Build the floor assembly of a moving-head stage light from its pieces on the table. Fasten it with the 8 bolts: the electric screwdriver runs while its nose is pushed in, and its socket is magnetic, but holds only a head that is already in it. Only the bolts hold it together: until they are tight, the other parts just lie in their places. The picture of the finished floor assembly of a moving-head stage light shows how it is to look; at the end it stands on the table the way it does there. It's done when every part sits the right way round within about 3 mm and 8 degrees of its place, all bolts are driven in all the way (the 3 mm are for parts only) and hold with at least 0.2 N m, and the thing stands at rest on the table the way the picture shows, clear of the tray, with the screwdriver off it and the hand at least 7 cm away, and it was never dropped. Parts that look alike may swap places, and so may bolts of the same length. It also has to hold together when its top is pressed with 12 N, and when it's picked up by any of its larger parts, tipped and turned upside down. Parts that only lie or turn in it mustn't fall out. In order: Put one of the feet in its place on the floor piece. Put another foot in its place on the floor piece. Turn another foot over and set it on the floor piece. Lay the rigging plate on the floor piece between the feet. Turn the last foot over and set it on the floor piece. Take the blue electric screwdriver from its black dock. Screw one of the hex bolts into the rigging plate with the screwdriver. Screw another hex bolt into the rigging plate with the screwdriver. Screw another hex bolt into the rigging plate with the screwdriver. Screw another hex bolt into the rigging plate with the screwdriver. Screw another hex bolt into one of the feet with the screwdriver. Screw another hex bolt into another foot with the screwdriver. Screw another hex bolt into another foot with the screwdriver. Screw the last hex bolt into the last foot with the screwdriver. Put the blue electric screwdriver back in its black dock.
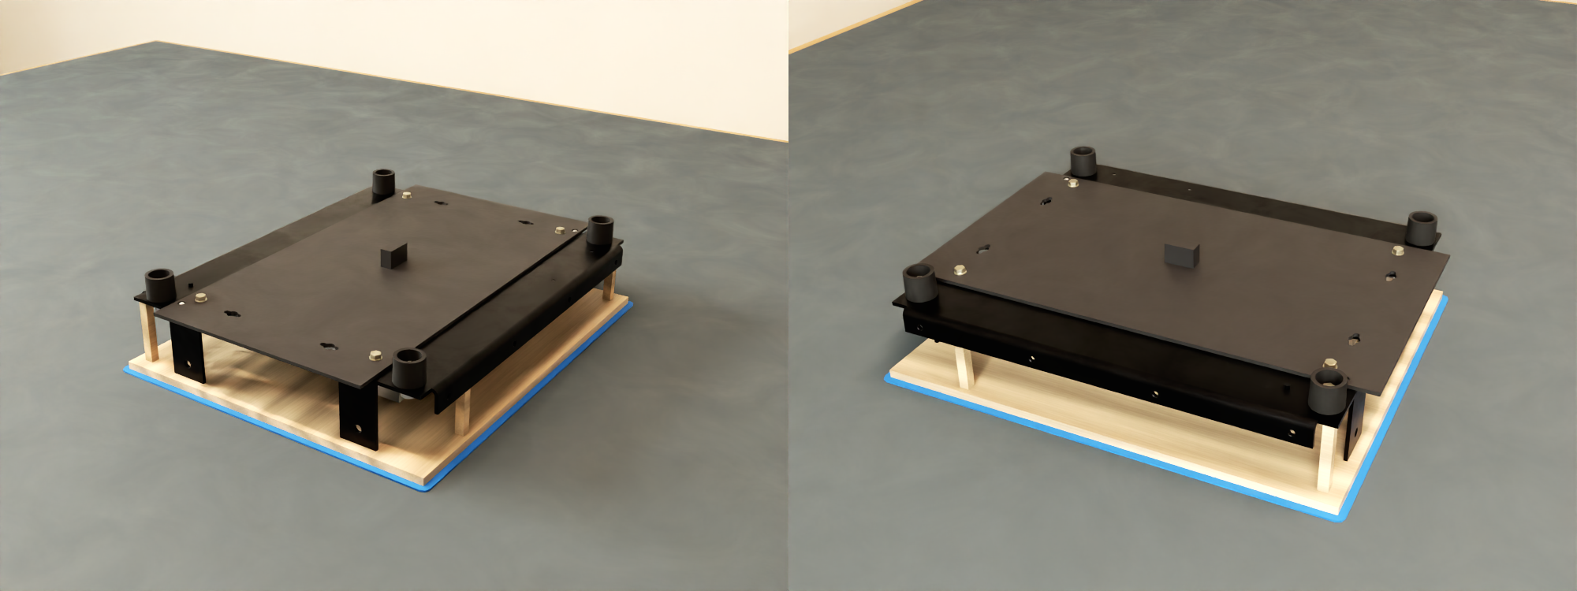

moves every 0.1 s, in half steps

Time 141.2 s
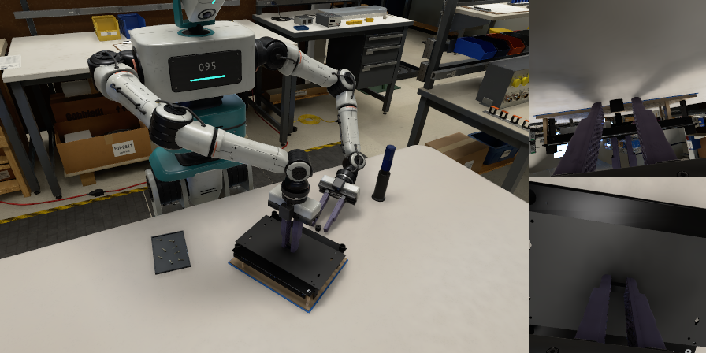C534 R521678432498600500580501440017e451588434 L546689465453542423585499447036e572610571

hold
hold
hold
L500504500500500500464
hold
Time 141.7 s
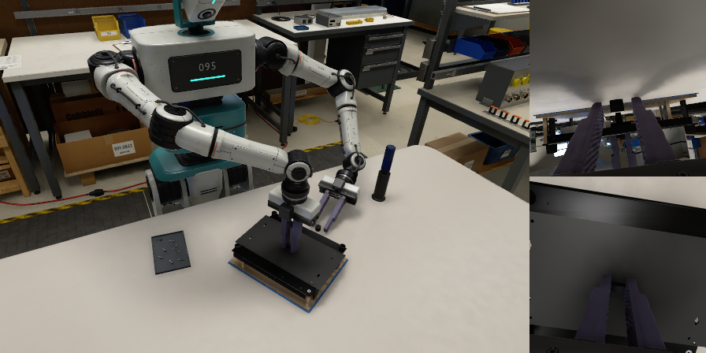C534 R521678432498600500580501440017e451589434 L546689465452542423585499447036e571611571

R500498500
hold
R500496500
hold
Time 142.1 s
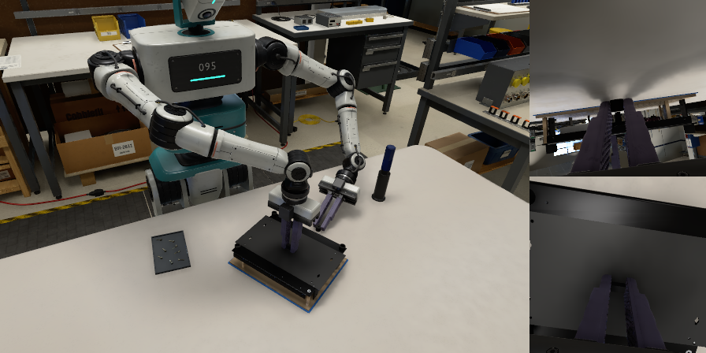C534 R521678432498600500580501440017e451589434 L546689465453541422585499448016e571611571

hold
hold
R502498499
hold
R501496502
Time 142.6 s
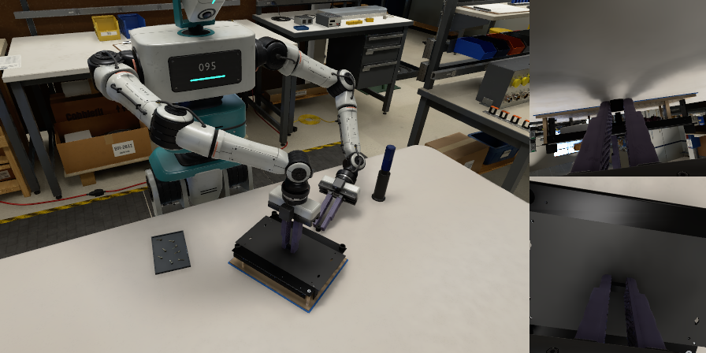C534 R521678432498600500580501440017e451589435 L546689465452542422585499447016e571611571

hold
R499496503
R498498501
R497498499
hold
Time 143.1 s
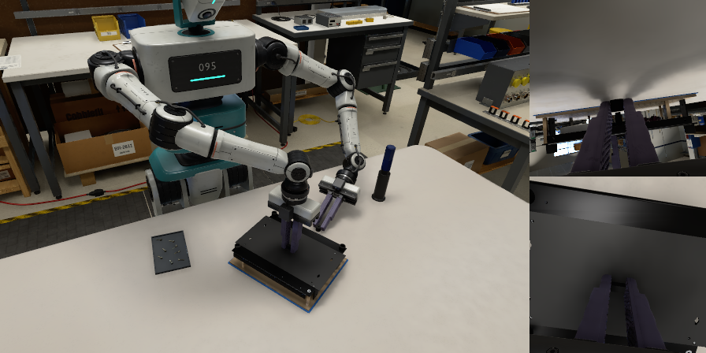C534 R521678432499600500580501440017e451589434 L546689465452542422585499447016e571611571

R500498500
hold
hold
R498500501
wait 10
R498502501500500500517 L498502501
L500500500
L500496500506500498500
